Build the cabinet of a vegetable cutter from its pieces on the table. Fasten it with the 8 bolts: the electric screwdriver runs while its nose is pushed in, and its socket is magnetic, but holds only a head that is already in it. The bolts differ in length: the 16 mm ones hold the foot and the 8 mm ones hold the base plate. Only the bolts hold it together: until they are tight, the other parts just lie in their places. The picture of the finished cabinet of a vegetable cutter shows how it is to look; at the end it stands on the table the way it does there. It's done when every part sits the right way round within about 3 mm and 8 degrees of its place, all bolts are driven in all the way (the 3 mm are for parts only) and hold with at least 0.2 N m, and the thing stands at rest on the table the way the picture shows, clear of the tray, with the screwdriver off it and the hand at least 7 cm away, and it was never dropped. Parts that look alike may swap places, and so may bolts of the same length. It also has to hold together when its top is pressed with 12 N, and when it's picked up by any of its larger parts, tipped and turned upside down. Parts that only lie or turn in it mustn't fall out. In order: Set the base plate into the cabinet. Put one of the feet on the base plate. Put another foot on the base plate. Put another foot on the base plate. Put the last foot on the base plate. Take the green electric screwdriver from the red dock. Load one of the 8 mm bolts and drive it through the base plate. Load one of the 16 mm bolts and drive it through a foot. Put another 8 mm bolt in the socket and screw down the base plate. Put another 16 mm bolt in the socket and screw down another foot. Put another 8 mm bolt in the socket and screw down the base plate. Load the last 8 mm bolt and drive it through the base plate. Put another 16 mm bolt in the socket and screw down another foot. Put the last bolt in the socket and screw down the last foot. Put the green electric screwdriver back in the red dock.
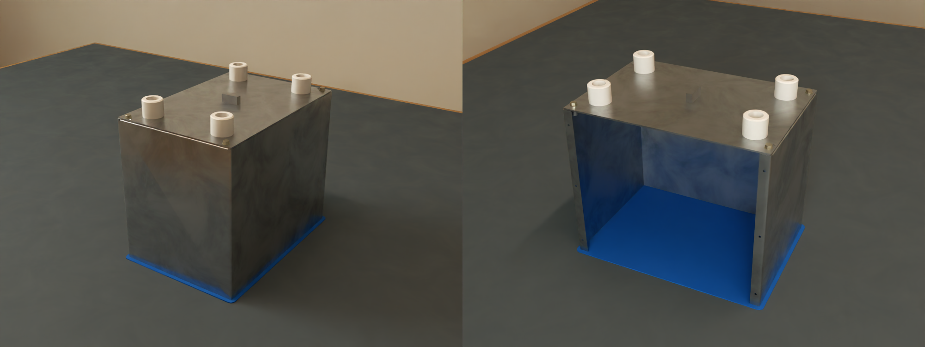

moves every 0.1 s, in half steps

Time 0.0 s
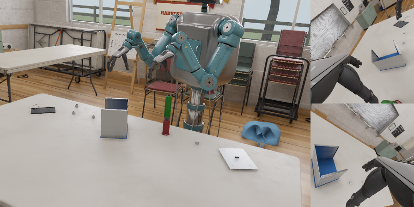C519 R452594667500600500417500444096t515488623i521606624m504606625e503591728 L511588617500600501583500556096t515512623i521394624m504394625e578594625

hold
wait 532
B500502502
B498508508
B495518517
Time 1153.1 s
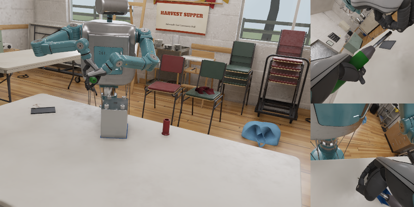C519 R404616677469595491591532524000t518538606i519551608m507544568e329573686 L417619636483598490598518513000t518438617i522433624m505462620e498585692

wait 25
Lm501506496
hold
Lm501505497
Lm500503499
hold
Lm500504498
Lm501505497
Lm501506496
Lm501505497
Lm500504498
hold
hold
Lm501505497
Lm501506496
hold
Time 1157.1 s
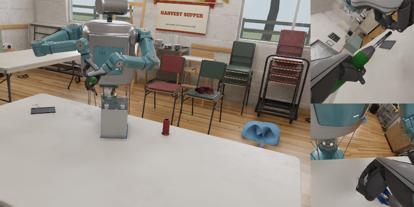C519 R404616677469595491591532524000t518538606i519551608m507544568e329573686 L417619636483598490598518513000t518438617i522433624m505462620e498585692

Lm500504498
hold
hold
Lm501505497
Lm501506496
Lm501505496
Lm500504497
Lm500503498
hold
Lm500504498
hold
hold
Lm501505497
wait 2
Lm500503498
Lt505483490m500503499
hold
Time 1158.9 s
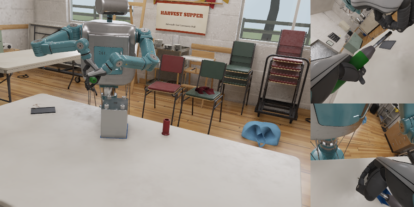C519 R404616677469595491591532524000t518538606i519551608m507544568e329573686 L417619636483598490598518513000t518438617i522433624m505462620e498585692

Lm500504497
Lt505483489m501506496
hold
Lm500504498
hold
hold
hold
hold
hold
hold
hold
hold
hold
Li498517494
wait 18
Lt504483489
hold
hold
hold
hold
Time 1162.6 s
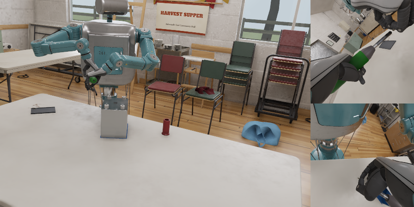C519 R404616677469595491591532524000t518538606i519551608m507544568e329573686 L417619636483598490598518513000t518438617i521433624m505462620e498585692

hold
hold
hold
hold
hold
hold
hold
hold
hold
hold
hold
hold
hold
hold
hold
hold
hold
hold
hold
hold
hold
hold
hold
hold
hold
Lm500504498
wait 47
Lt505484490
hold
hold
hold
hold
hold
hold
hold
hold
hold
hold
hold
Lm501505497
hold
hold
Lm500503498
R500502500
R500500502
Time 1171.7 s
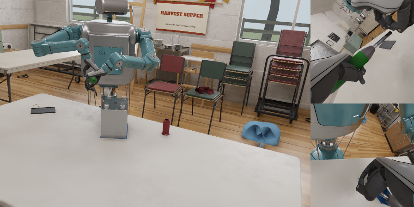C519 R404617677469595491591532524000t518538606i519551608m507544568e329573686 L417619636483598490598518513000t518438617i521432624m505462620e498585692

Lm500504498
R500498500
R500502500
R500500500 Lm501505497
hold
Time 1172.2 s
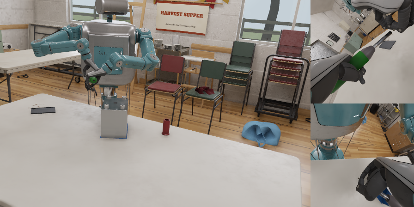C519 R404617677469595491591532524000t518538606i519551608m507544568e329573686 L417620636483598490598518513000t518438617i521432624m505462620e498585692

hold
Lm500503499
hold
Lm500504498
Lm501505497
Lt504484490m501506496
Lm501505497
R500502500 Lm500504498
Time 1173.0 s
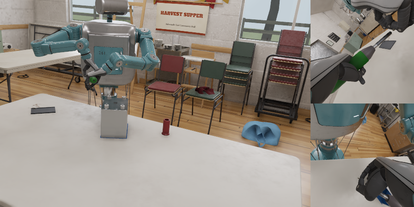C519 R404616677469595491591532524000t518538606i519551608m507544568e329573686 L417619636483598490598518513000t518438617i521433624m505462620e498585692

Lm500503498
R500498500 Lm500504498
Lm501505497
hold
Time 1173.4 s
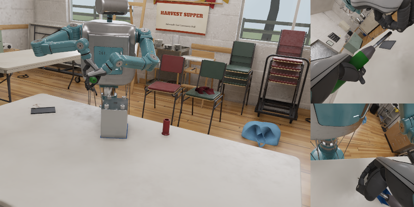C519 R404616677469595491591532524000t518538606i519551608m507544568e329573686 L417619636483598490598518513000t518438617i521433624m505462620e498585692

hold
R500502502 Lm500504498
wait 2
Lm501505497
Lm501506496
hold
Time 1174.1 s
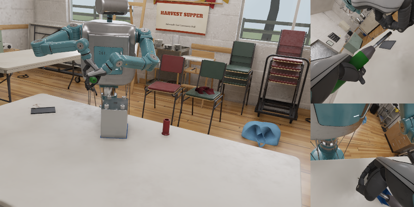C519 R404617677469595491591532524000t518538606i519551608m507544568e329573686 L417619636483598490598518513000t518438617i521433624m505462620e498585692

Lm500504498
L500496504
L501496510
R500498500 L501498512m501505497
L499498510m501506496
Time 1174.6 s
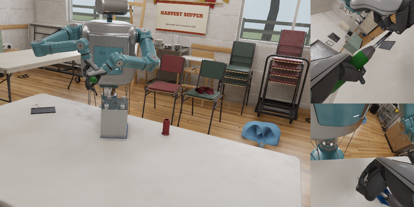C519 R404616677469595491591532524000t518538606i519551608m507544568e329573686 L417619638483598490598518513000t518438617i521433624m505462620e499585692

hold
L498498502m500504498
L500498502
hold
